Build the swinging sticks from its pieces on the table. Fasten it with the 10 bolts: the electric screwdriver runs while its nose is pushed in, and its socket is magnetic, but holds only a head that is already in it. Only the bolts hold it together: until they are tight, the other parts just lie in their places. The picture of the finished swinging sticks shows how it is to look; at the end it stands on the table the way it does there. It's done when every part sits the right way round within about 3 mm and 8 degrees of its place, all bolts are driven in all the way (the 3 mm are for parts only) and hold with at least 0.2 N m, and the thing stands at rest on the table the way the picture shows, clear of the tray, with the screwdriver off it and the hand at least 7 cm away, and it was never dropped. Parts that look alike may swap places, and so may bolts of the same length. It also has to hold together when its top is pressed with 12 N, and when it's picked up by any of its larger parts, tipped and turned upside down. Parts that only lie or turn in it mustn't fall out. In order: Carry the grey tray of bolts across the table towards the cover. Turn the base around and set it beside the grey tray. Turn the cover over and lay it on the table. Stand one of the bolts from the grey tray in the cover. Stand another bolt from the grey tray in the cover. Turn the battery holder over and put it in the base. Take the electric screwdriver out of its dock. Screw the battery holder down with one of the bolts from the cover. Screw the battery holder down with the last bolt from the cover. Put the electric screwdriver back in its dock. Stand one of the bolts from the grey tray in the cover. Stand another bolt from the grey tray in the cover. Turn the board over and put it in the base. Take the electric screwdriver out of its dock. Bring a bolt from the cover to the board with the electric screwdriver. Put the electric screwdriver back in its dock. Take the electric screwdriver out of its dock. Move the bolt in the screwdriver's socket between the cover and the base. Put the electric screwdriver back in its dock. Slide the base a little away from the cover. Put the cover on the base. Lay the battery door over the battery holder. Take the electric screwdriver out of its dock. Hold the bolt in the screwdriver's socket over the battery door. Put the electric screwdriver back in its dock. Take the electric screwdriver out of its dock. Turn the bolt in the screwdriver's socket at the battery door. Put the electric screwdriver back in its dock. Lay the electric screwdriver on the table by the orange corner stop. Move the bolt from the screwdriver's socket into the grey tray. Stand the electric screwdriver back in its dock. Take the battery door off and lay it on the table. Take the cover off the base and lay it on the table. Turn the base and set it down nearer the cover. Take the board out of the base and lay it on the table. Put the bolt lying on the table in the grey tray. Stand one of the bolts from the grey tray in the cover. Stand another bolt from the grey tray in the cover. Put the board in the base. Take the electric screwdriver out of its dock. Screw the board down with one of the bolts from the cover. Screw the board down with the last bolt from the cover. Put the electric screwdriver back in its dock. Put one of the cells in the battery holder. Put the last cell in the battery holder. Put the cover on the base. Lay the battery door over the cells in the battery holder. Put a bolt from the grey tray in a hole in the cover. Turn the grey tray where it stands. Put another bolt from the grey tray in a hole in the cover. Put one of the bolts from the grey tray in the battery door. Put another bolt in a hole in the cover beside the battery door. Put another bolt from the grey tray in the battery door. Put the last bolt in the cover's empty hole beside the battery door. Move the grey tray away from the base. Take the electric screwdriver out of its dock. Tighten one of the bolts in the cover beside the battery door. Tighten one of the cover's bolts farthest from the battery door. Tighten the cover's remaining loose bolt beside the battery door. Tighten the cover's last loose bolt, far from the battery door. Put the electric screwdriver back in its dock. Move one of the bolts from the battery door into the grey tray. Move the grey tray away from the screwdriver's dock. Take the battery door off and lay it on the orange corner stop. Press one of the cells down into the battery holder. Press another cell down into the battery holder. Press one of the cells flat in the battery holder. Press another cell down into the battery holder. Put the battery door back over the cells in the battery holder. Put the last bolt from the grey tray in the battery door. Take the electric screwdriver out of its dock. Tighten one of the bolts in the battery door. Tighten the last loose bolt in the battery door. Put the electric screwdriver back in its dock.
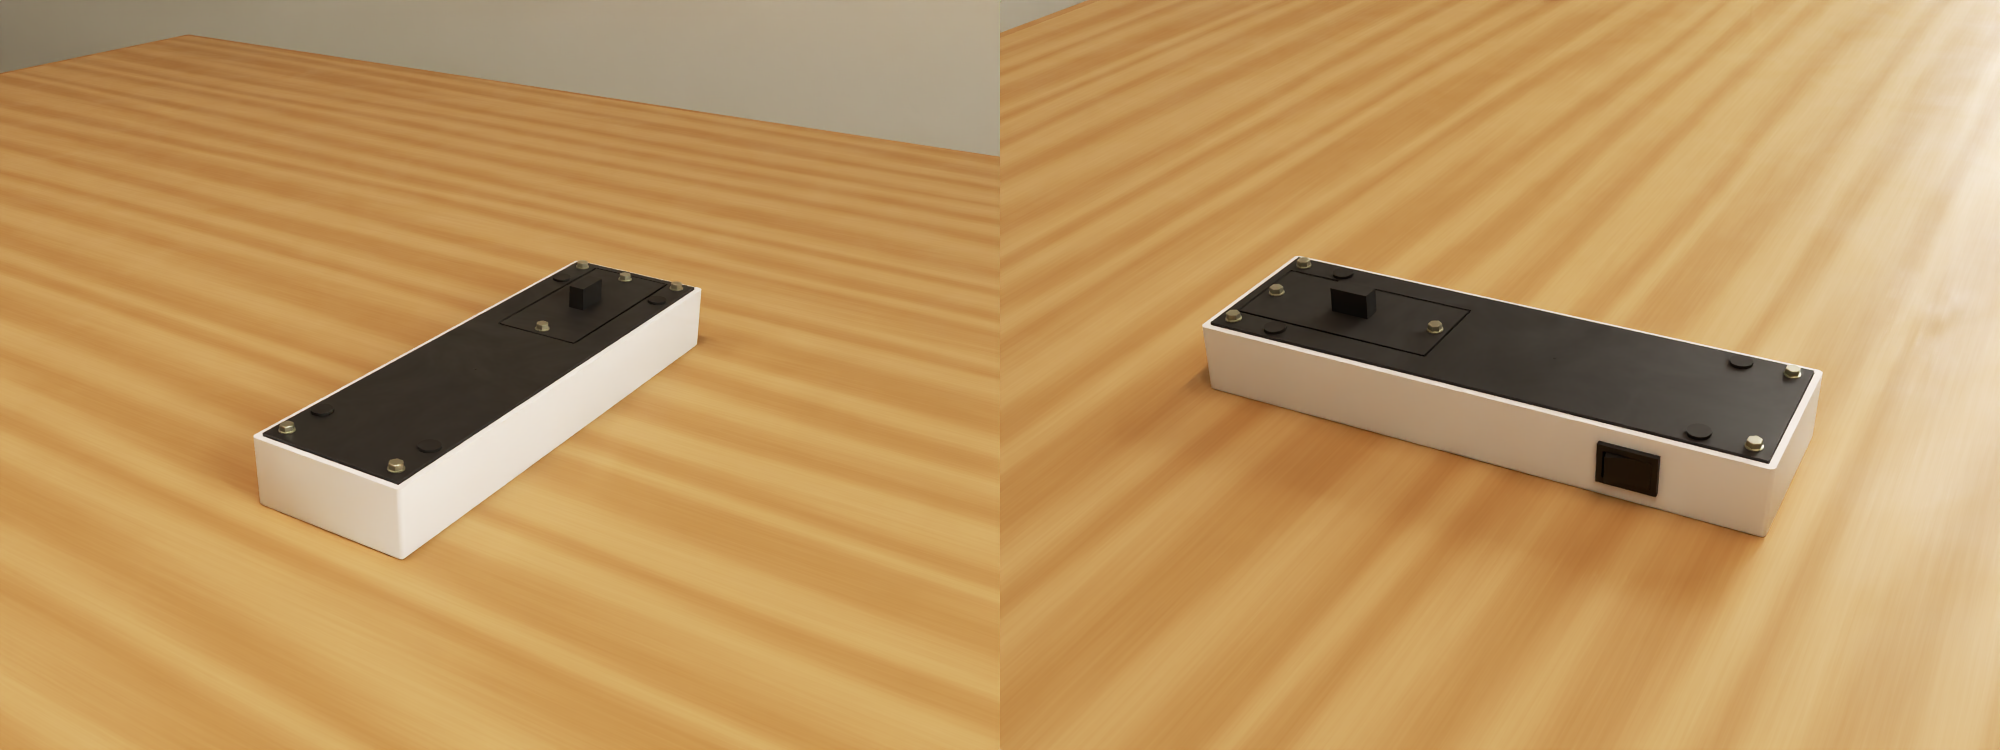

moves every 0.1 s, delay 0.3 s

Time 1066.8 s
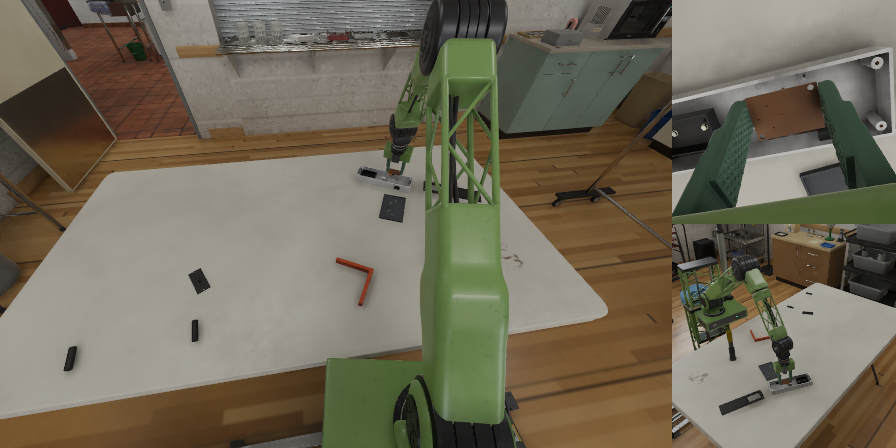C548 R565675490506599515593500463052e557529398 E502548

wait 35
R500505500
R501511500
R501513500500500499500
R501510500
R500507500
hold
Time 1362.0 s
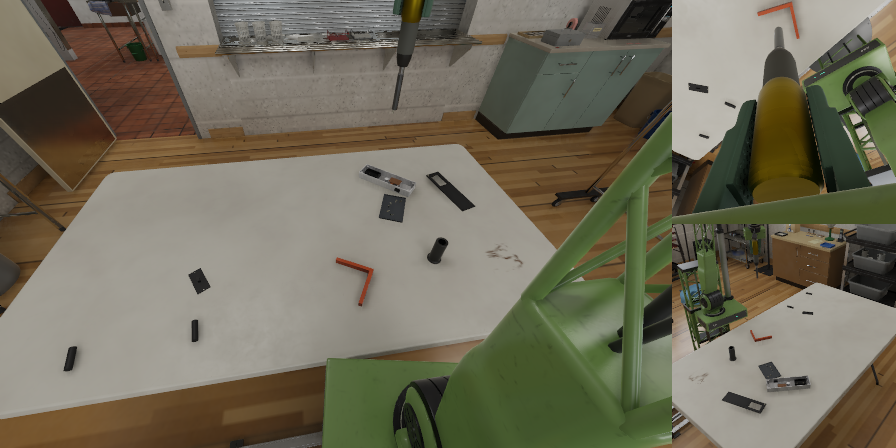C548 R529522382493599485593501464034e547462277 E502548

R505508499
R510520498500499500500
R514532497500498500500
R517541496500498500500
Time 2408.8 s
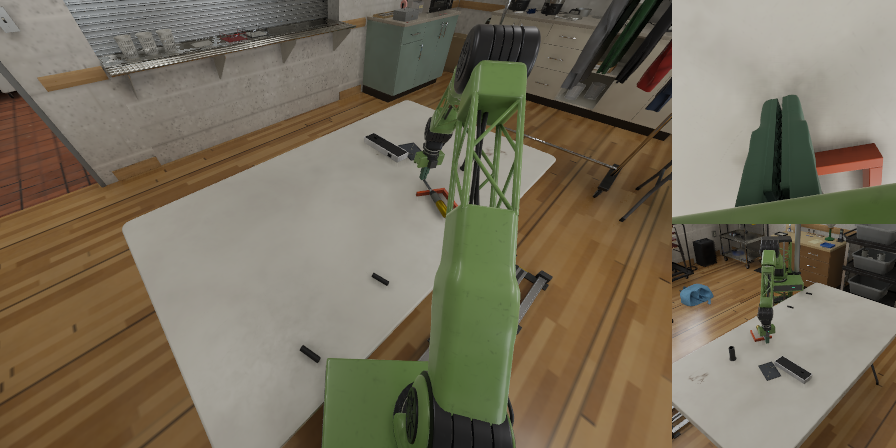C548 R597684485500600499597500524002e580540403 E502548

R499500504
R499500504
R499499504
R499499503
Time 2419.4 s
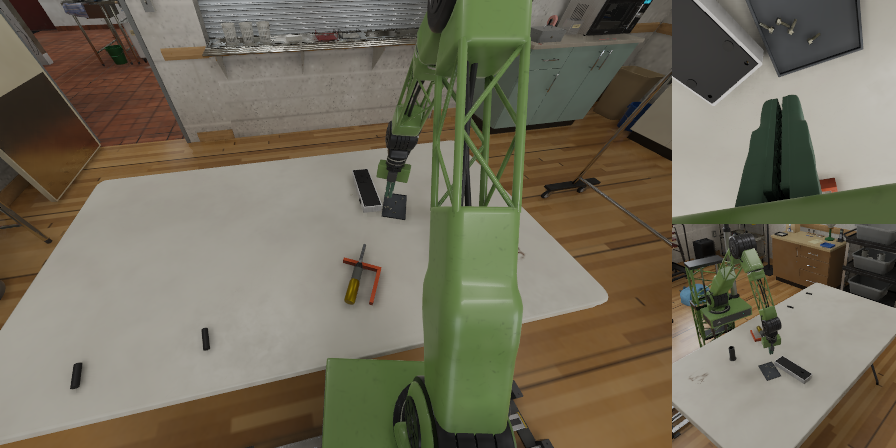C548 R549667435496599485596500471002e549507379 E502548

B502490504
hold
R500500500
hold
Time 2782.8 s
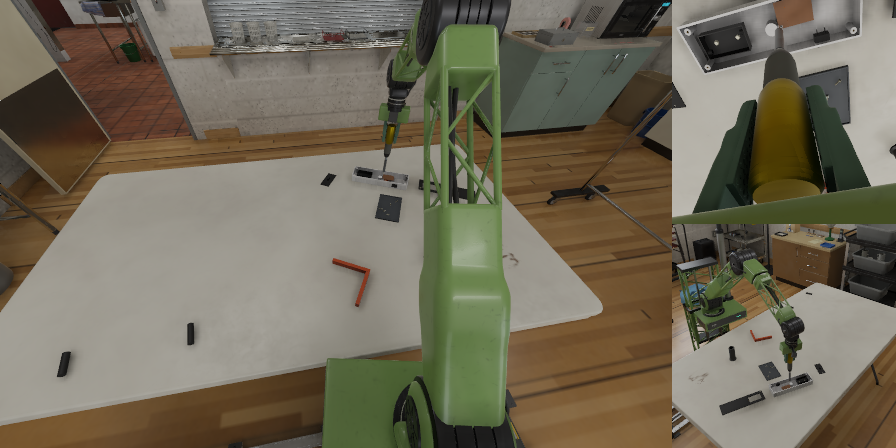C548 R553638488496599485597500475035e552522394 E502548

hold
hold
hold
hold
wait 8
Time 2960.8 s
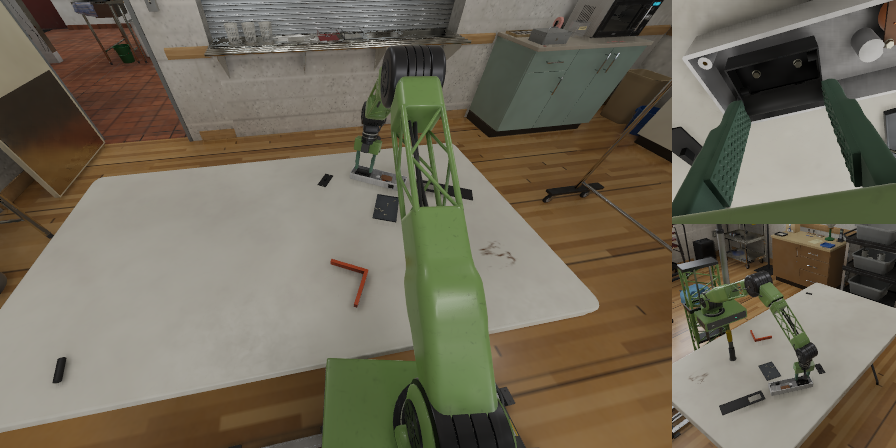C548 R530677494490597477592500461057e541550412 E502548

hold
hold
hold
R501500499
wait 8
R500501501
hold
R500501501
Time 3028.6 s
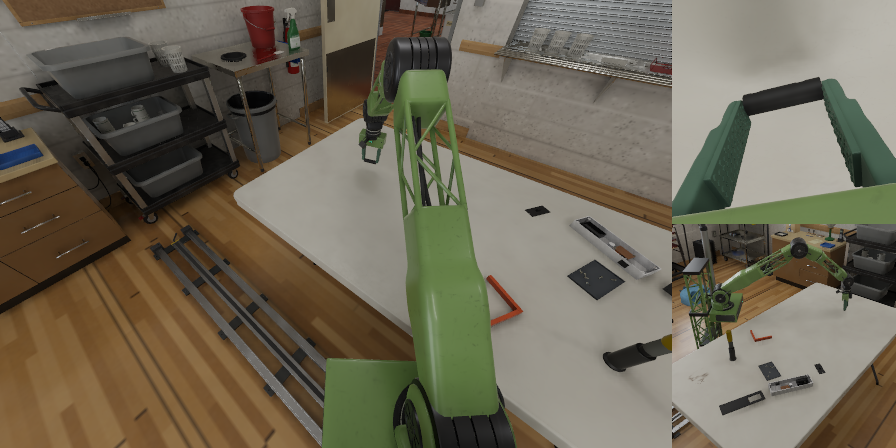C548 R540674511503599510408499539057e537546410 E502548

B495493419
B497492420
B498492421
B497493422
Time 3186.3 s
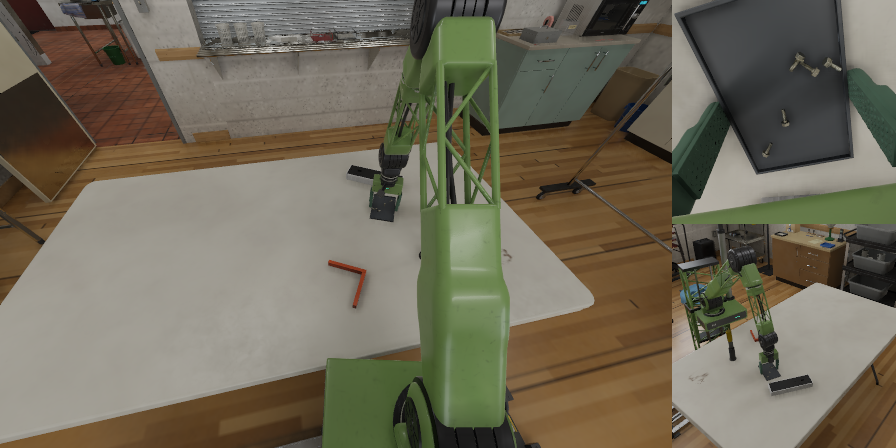C548 R549686444500600501402500521096e548519391 E502548

hold
hold
R500498500
R500492500500503500500
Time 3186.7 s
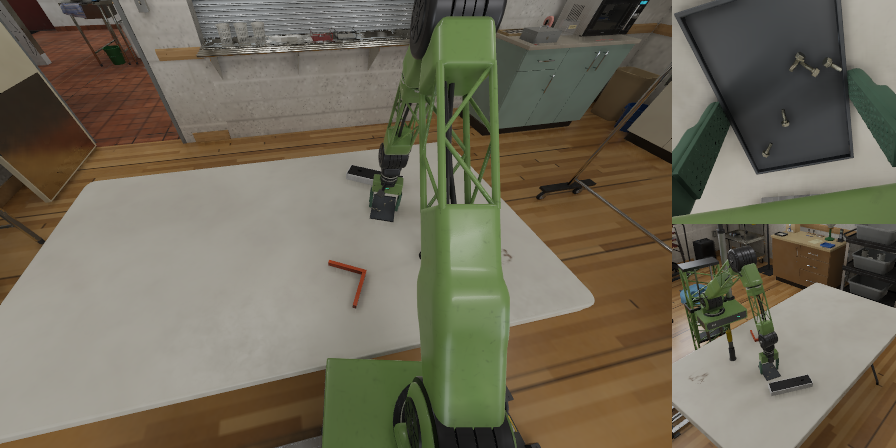C548 R549686444500600502402500521096e548519391 E502548

R501487499500508500500
R501489499501516500500
R500492500501523500500
R499494500500525500500
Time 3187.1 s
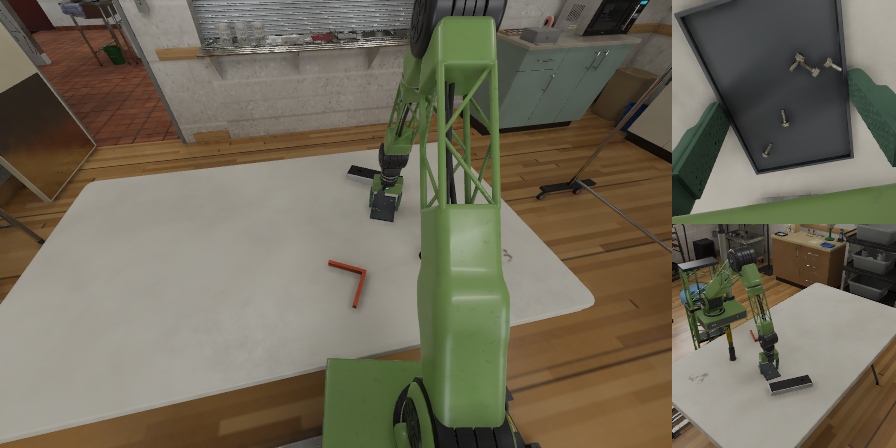C548 R549685443500600501403500523096e548519390 E502548

R499495500500525500500
R499497500500526500500
R499497500500526500500
R500496500501526500500
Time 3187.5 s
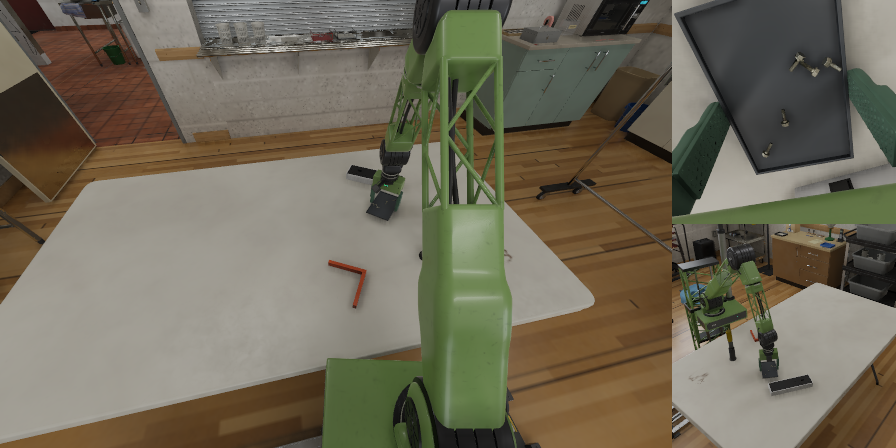C548 R549682443500600502415499552096e549517388 E502548

R500497500501525500500
R500498499500521500500
R500500500500515500500
R500504500500508500500
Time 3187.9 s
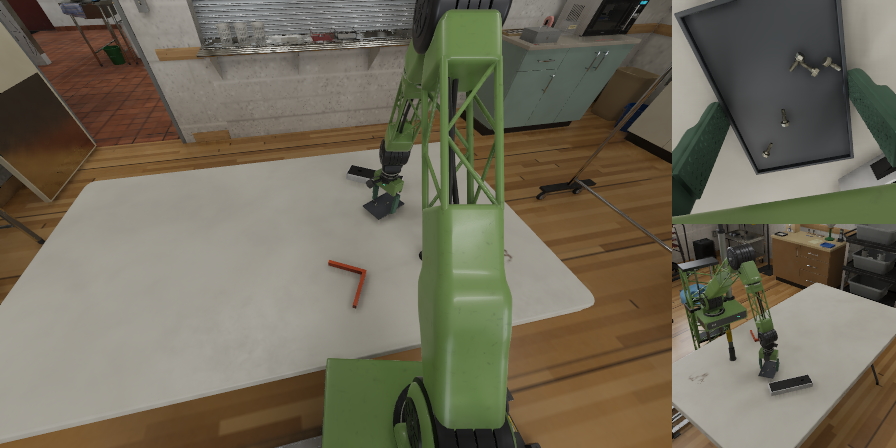C548 R549682443501600502443499582096e549516388 E502548

R500506500500503500500
R500505500
R500502500
R499500500
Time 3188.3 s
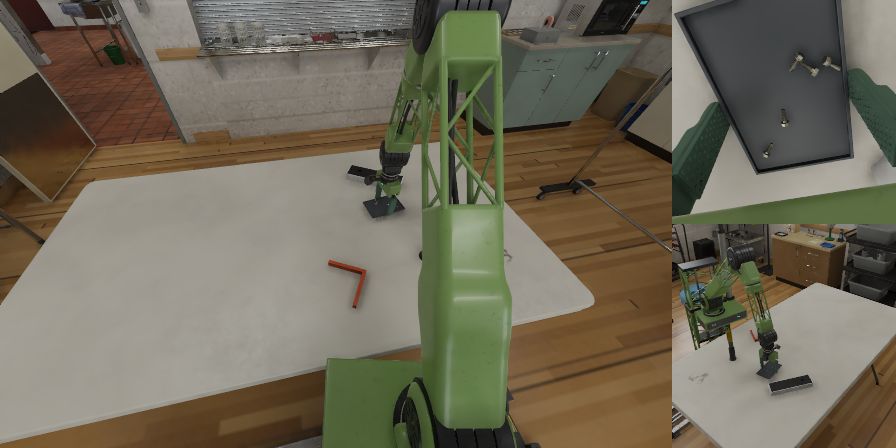C548 R549684443501600502464499593096e549517389 E502548

R499499500500501500500
hold
hold
R500498500501500501500
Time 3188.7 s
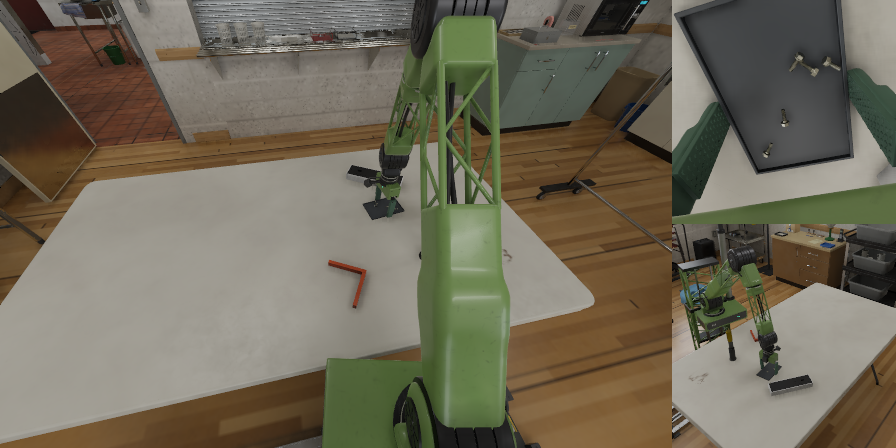C548 R549686443501600501465499594096e548519390 E502548

hold
hold
hold
hold
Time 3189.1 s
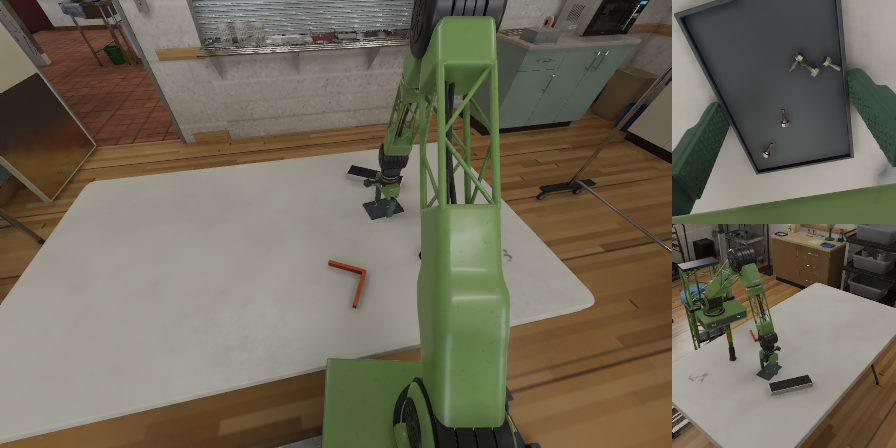C548 R549686443501600501466499594096e548519390 E502548

hold
hold
R500501501501500500514
R500501501501500500505
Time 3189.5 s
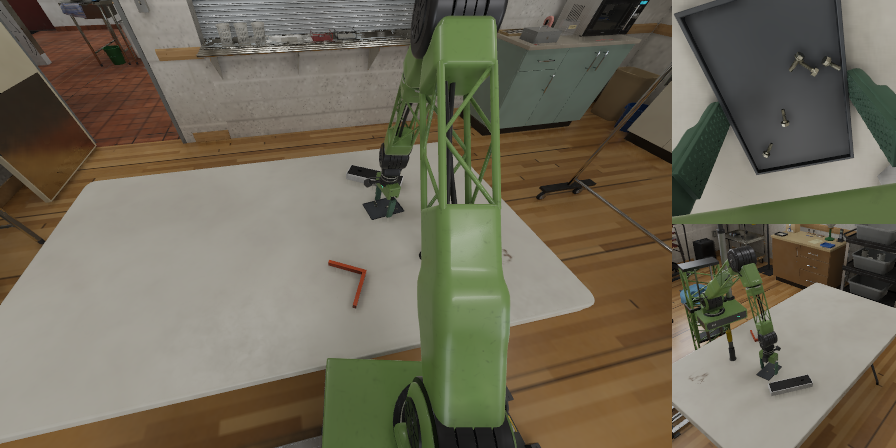C548 R549686443501600501466499594096e549519390 E502548

hold
hold
R500496500
R501485500
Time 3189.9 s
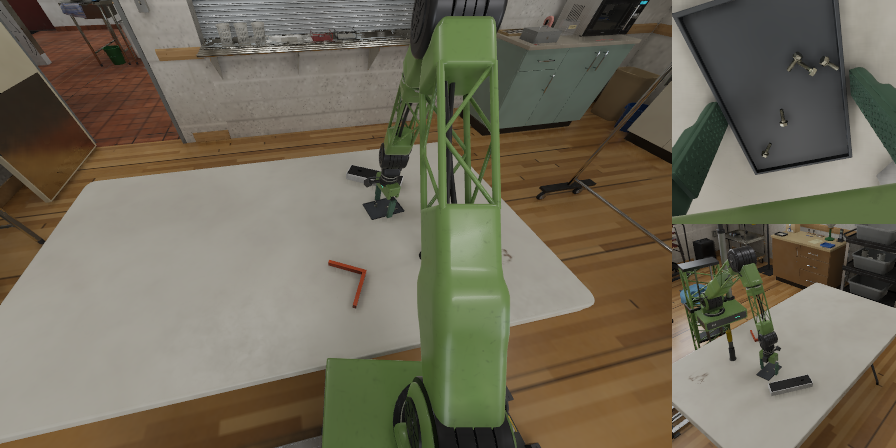C548 R549686444501600502466499594101e549519391 E502548

R501475500500502501500
R500473500498507501500
R500480500496513502500
R500492499494519503500
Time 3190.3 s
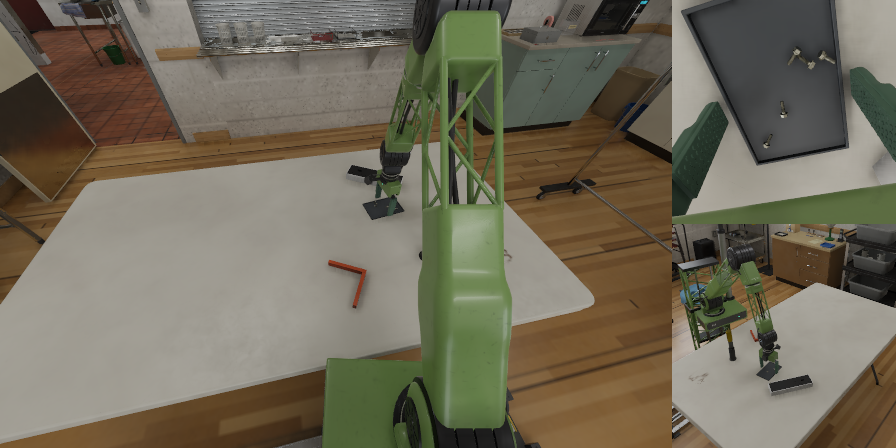C548 R549681443501600502466498594101e549517389 E502548

R501500499492524503489
R501502498491526503500
R501502497492526502486
R500502497491525502500
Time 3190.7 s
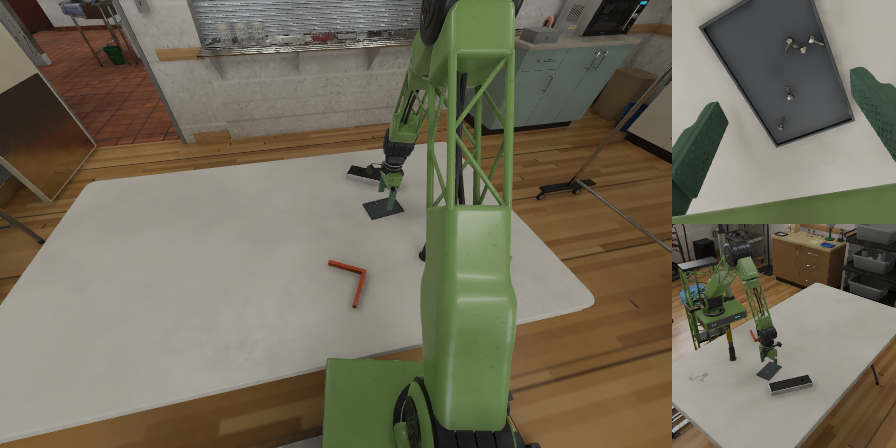C548 R549675443497600495489504599101e550513385 E502548

R499502498490525502495
R500503499490525501500
R500503498490525501493
R500503498490525501500
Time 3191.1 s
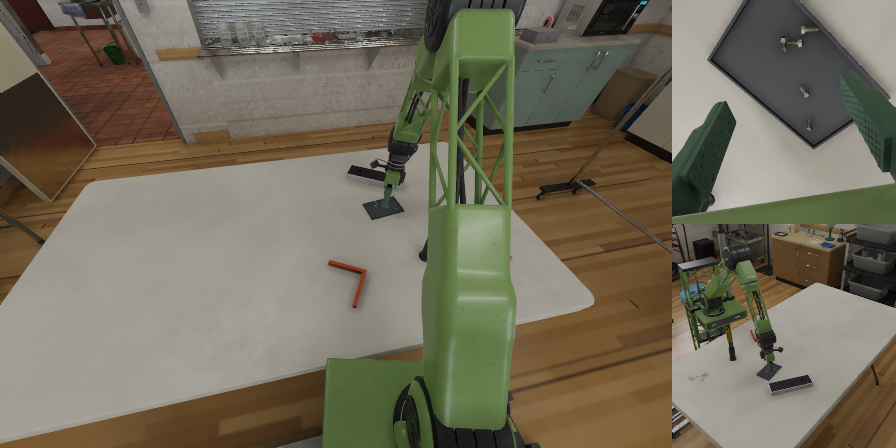C548 R549676442489598484528518594081e554516388 E502548

R500502498489525501500
R500502499489525502500
R500502499488524502492
R500502499488524501500
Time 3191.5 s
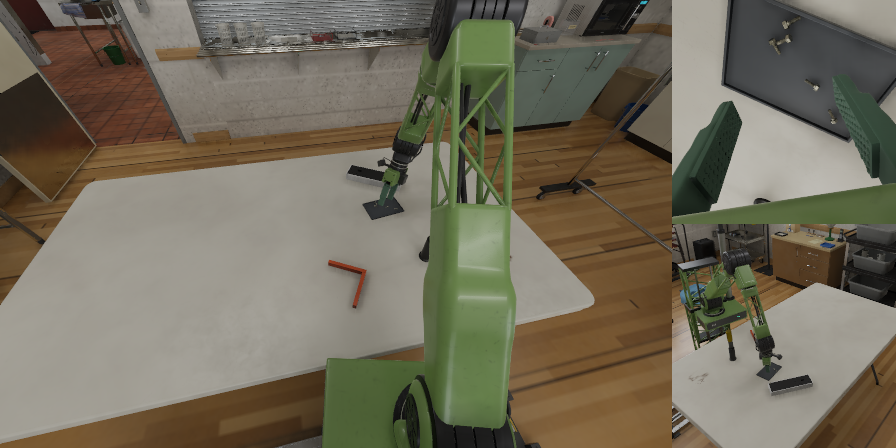C548 R548677441479595475561532572074e557520392 E502548

R500503499488524501500
R500502499487524501496
R500503500486524501490
R499502500486523501500
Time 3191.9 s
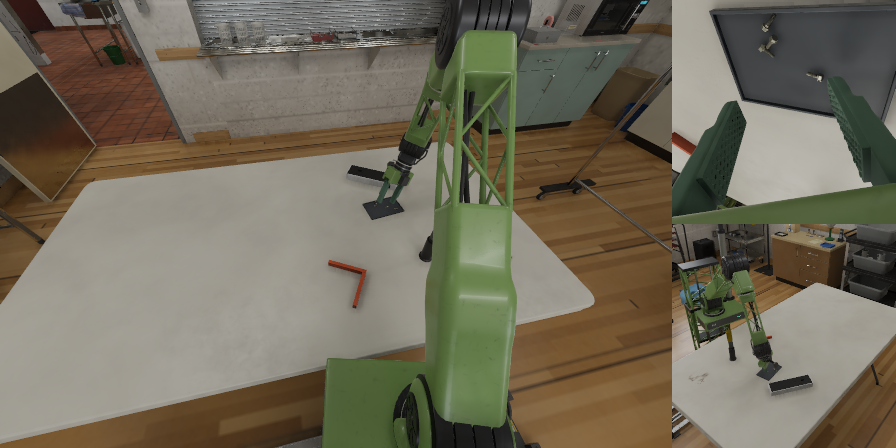C548 R548677441466589469582544537066e563525395 E502548

R499500501486523502495
R500500501485523502500
R500501500484522502495
R499501500484521502500
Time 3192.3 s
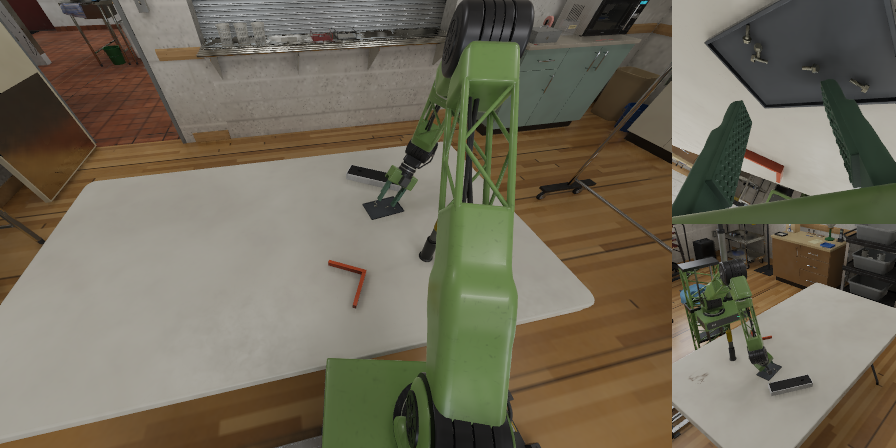C548 R548678441453581465587549496052e568530398 E502548

R499501500484521502493
R500501501483521503500
R499501501482521503496
R499500502482521503500
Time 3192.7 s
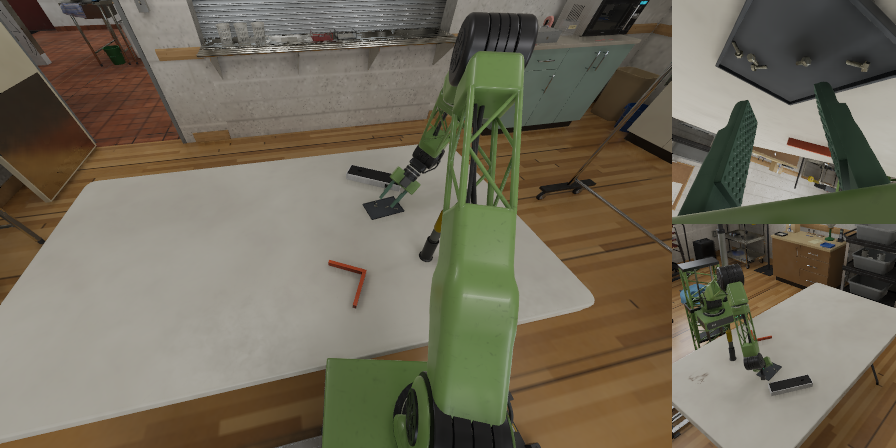C548 R548678442438571465577545455042e575535401 E502548

R499500502482520504494
R500501503481519504500
R500501503481518504494
R500500502483516505500
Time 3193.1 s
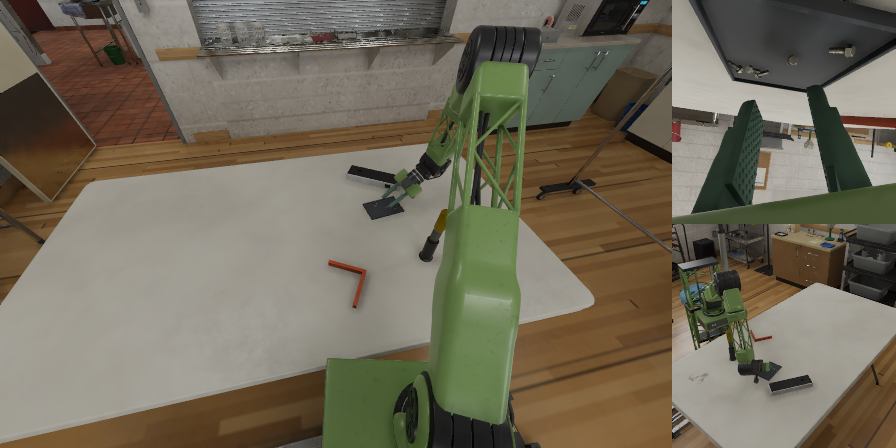C548 R547679442425558470555531422031e581540403 E502548

R500501501485513504500
R500501501489509503500
R500500500493505502500
R501500500497502501500
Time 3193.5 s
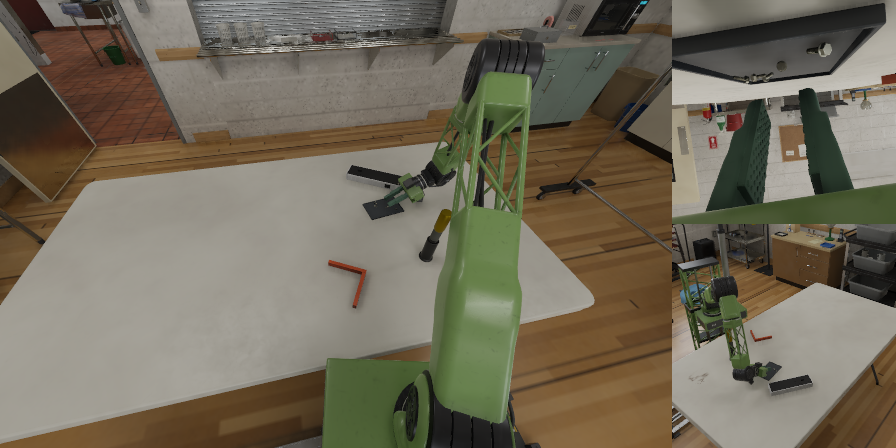C548 R547679443414545476531509405024e587546405 E502548

R500500500499501501500
hold
hold
hold
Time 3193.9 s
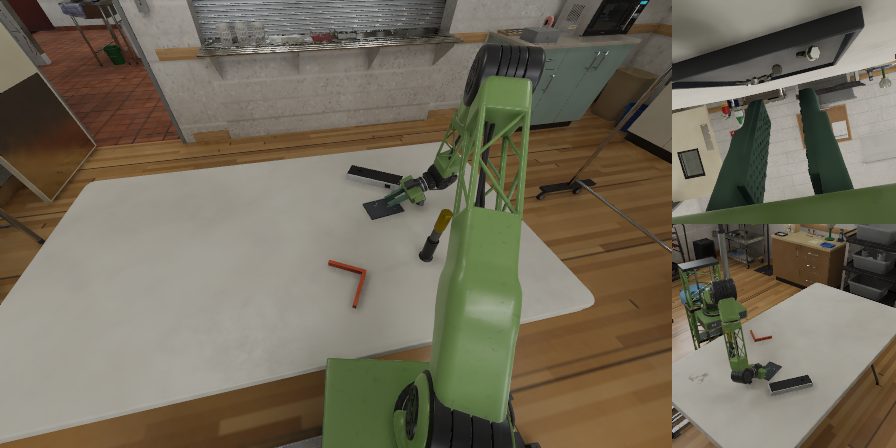C548 R548679444411541478524501403024e589549406 E502548

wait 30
R500500500500500500493
R501503499500501500500
R501507499500502500491
R501509500500502500500
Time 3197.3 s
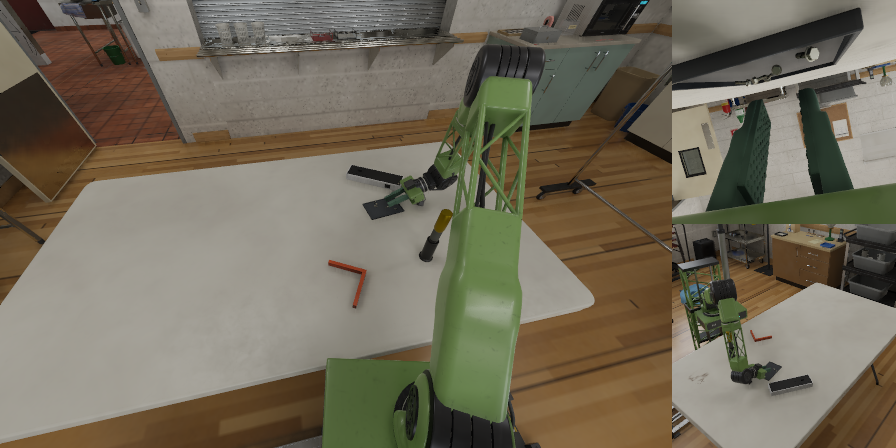C548 R547679444411540479524501403024e590549406 E502548

R501508500500502500500
R501506500
R501504500
R500504500
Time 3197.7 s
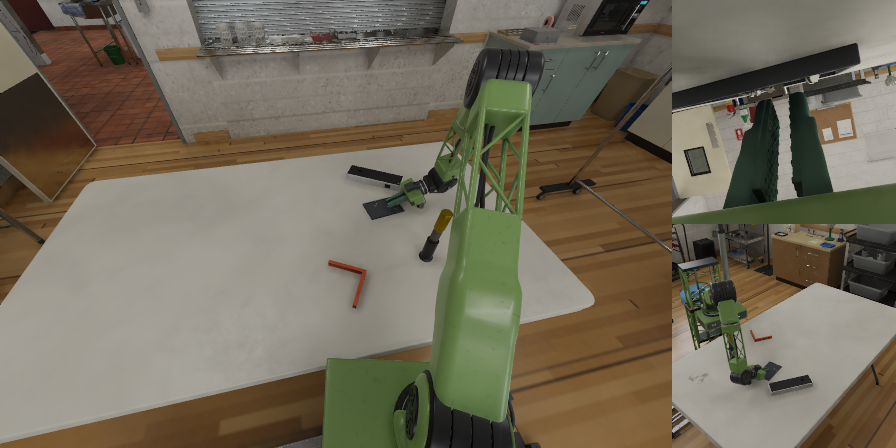C548 R548682444411540481521501402011e591551407 E502548

R499504499
R499503500
R500502500500501500490
hold
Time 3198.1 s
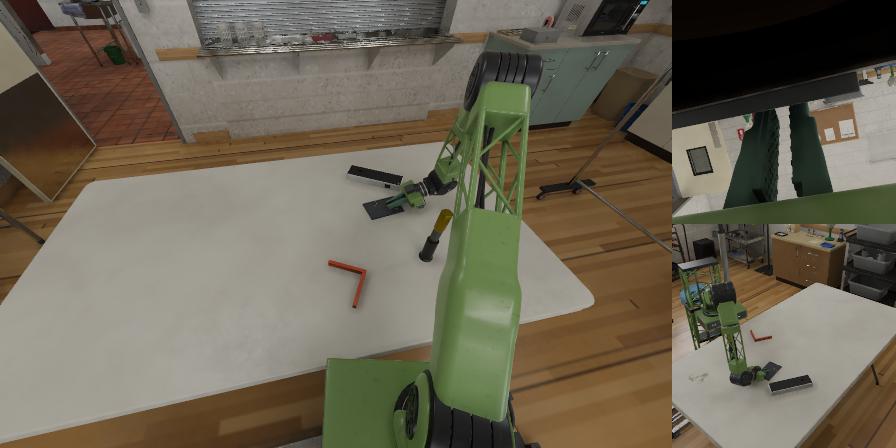C548 R548684443410540481521501402011e591552408 E502548

hold
hold
hold
hold
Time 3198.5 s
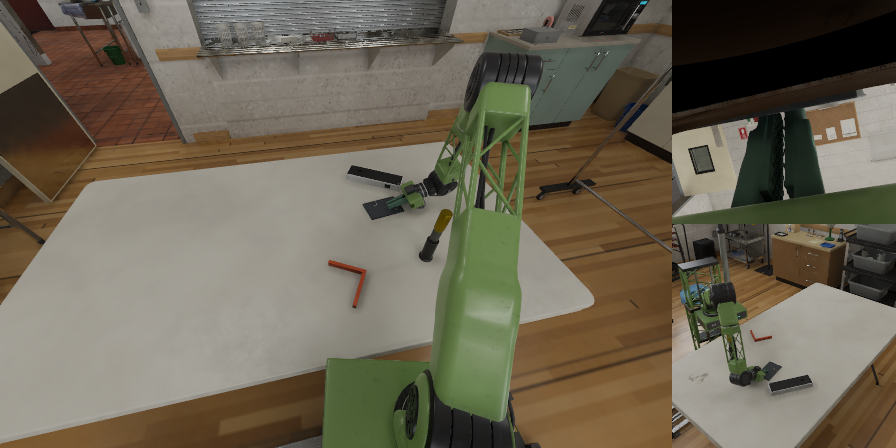C548 R548684443410540482520501402005e592552408 E502548

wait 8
R500500500
R499497500
R499495500
R500497500
hold
hold
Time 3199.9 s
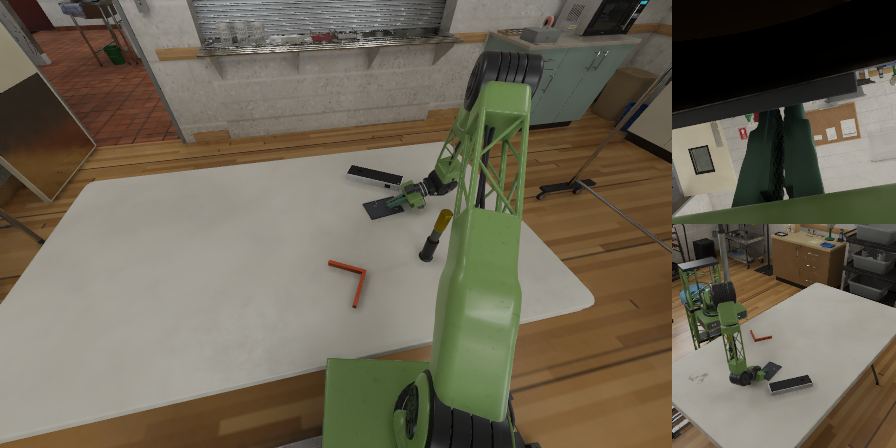C548 R548683443410540482520501402004e591552408 E502548

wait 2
R500500500500500500514
R500500500500500500506
R500499500500500500506
R500493500
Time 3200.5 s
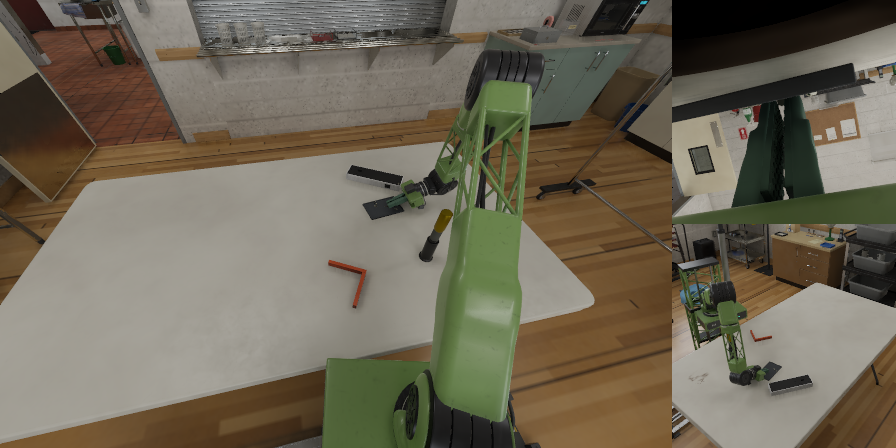C548 R548683443410540482520501402006e591551407 E502548

R500486500500500500506
R500485500
R500489500
R500494500
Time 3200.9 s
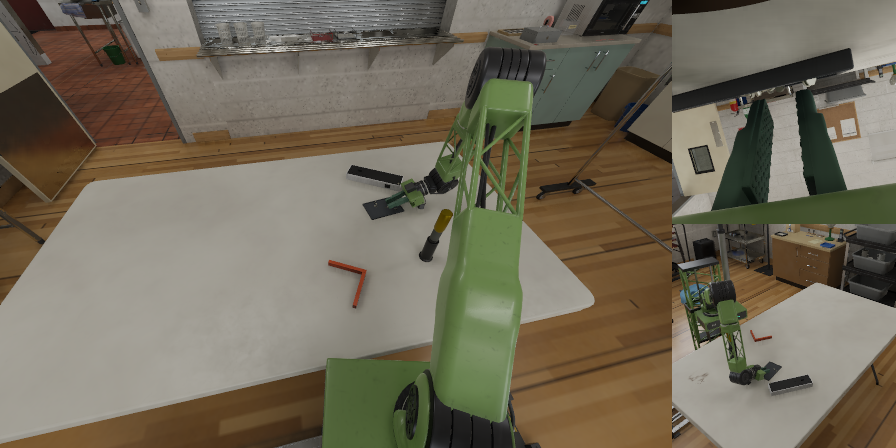C548 R548681443410540482520501402024e591550407 E502548

R500496500
hold
hold
hold
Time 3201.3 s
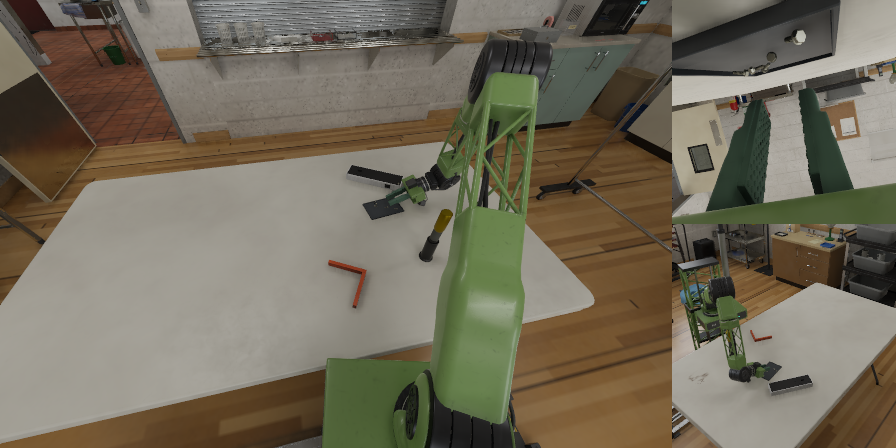C548 R548677443410540482520501402024e590546405 E502548

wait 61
R500502500500499500496
R499506499
R499509499500499500492
R499509500
R499509500500499499494
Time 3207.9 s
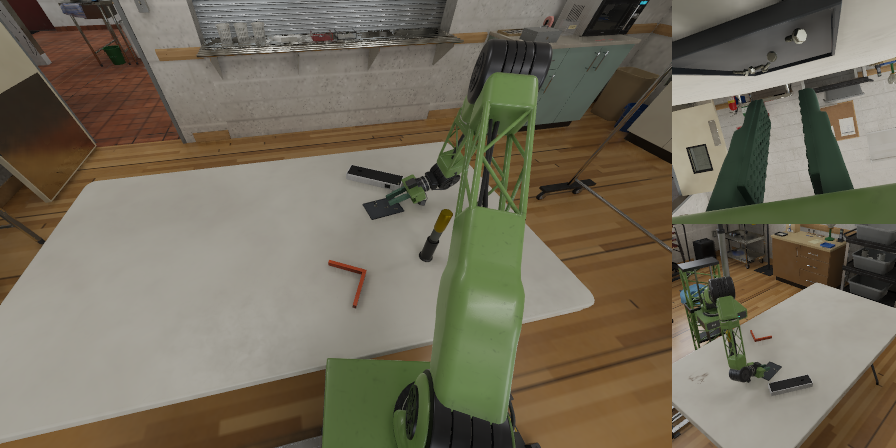C548 R548677443410540482521501402020e590546405 E502548

R499509499
R500507499
R501506500
R500505501
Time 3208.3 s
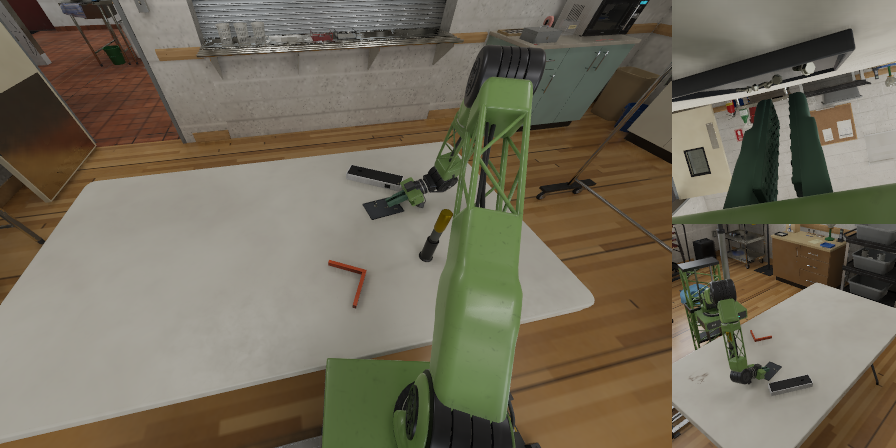C548 R547681443411541480522501402010e590549406 E502548

R500505500
R500503500
R500501500
R500501500500499500489
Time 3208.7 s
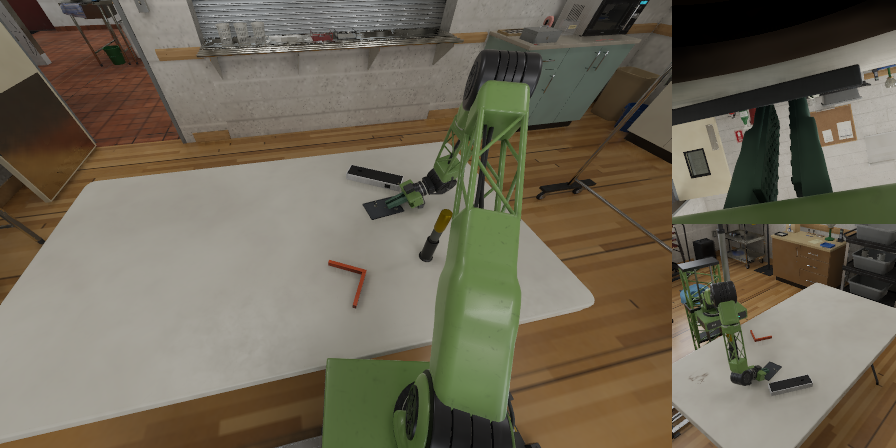C548 R547684443411541480522501402011e590552408 E502548

hold
hold
hold
hold
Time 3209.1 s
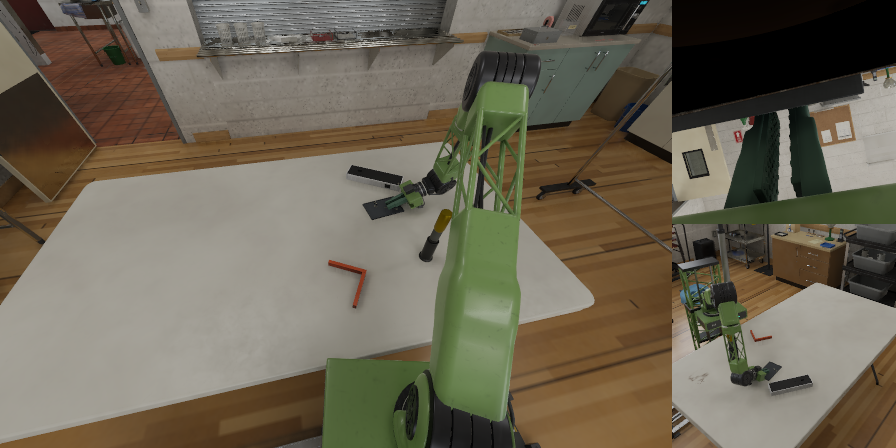C548 R548684443411541479523501403007e590552408 E502548

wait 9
R500495501
R501485502501500499500
R504482508502501494500
R509489518504501485500
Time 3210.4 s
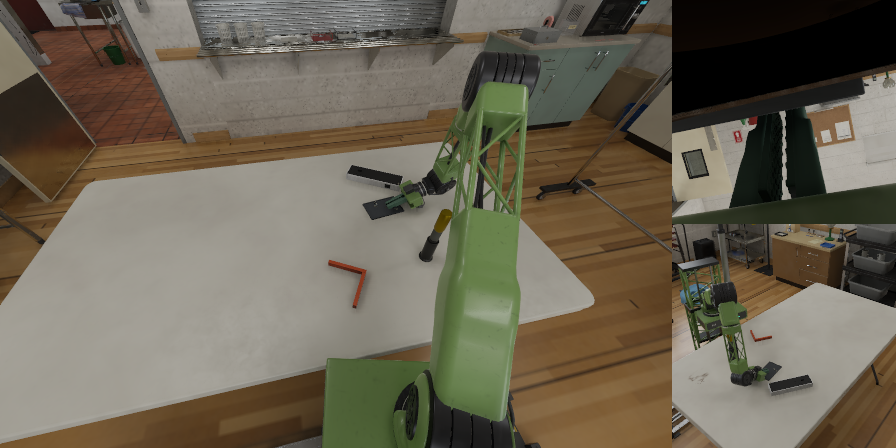C548 R548684443411541480523501403006e590552408 E502548

R513496527506500478500
R515497530507500474500
R516498531508501473500
R517498532508501473500
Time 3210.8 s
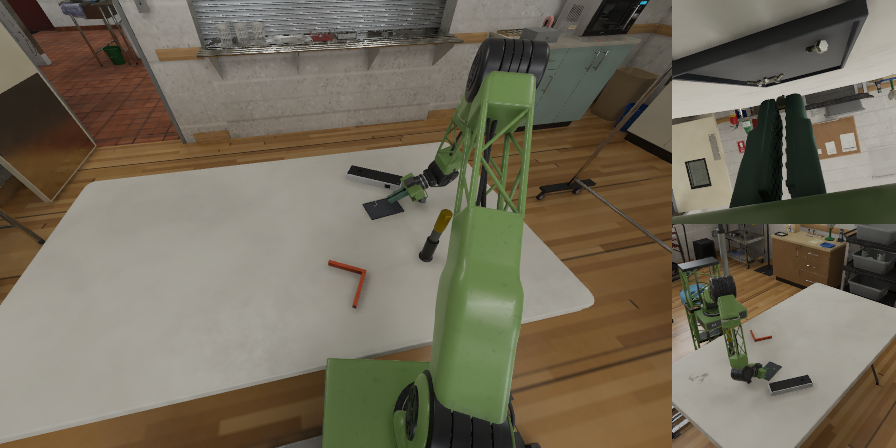C548 R550679447416551482522502402006e588544404 E502548

R518496532508501473500
R518495532508501473500
R518494531508501473500
R517494530508501474500
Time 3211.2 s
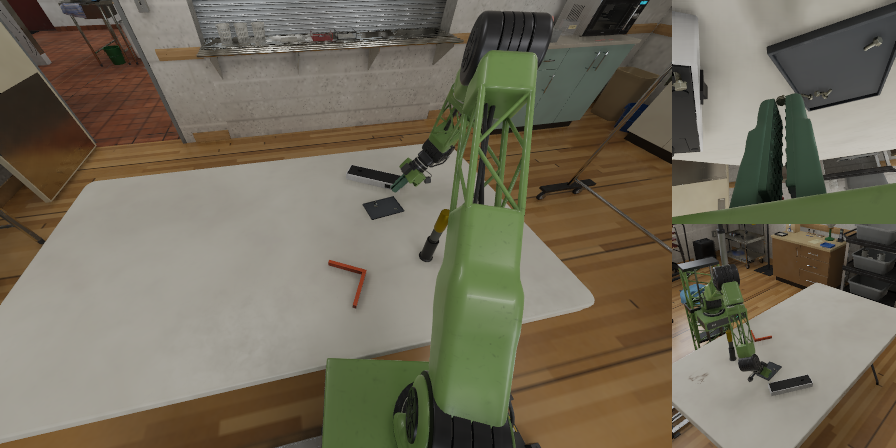C548 R557678461442580489522503403006e578533399 E502548

R516493529507501475500
R516493527507501477500
R513495524506500480500
R510495519505500485500
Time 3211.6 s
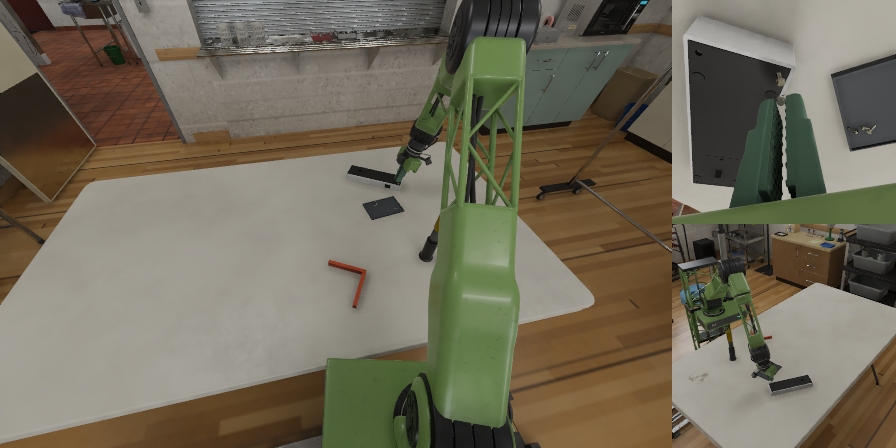C548 R565675474477597500522505403006e568527396 E502548

R506497514503500489500
R504499507502500494500
R502501503
R501501500500500499500
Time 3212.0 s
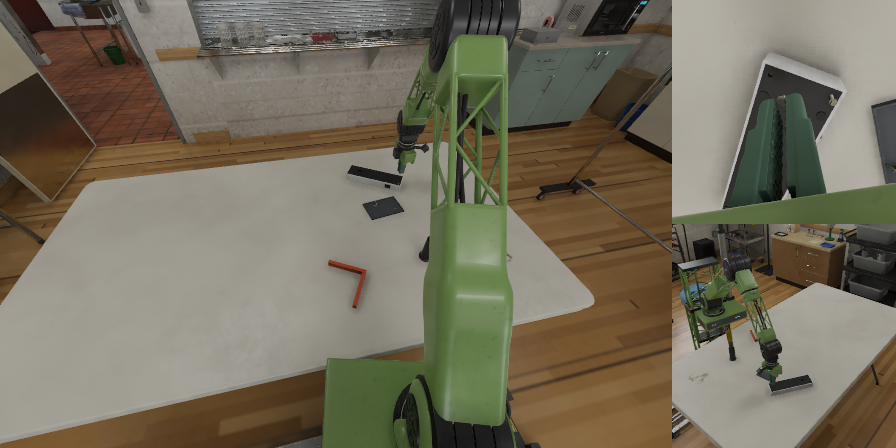C548 R571672485505600508523507403006e560527397 E502548

hold
hold
hold
hold
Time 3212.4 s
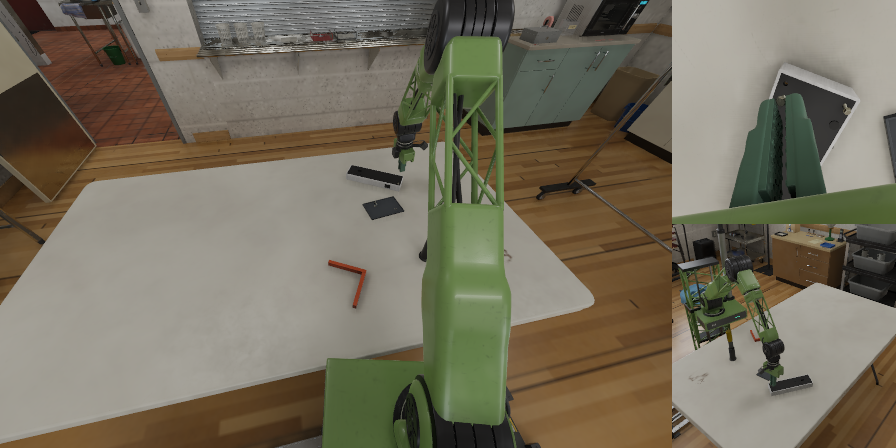C548 R572672487511599510524507403006e558528398 E502548

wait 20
R500502500
R501508501
R501513501
R500514500
R499511500
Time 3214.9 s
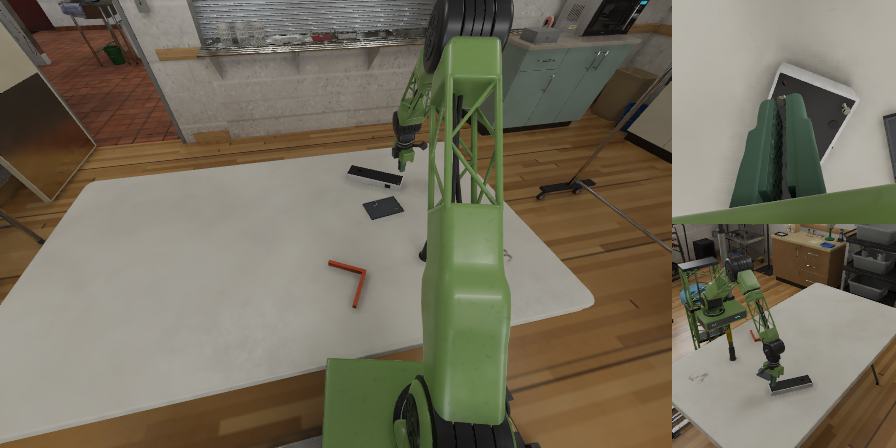C548 R572673487511599510524507403006e558528398 E502548

R500507501
R501503500
R500501500
hold
